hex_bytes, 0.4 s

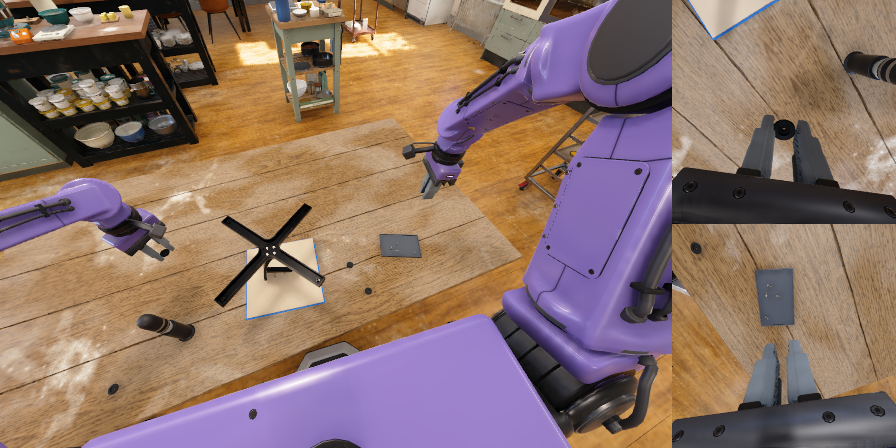R 256 471 427, 0 100 1, -10 -1 100, 13. L -461 533 273, 0 100 -1, -43 -1 -90, 23. Base. Camera 753, 0 83 56, 100 0 0

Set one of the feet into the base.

800800800800800800DD391F3C168F7F77F08D5FFF800800800
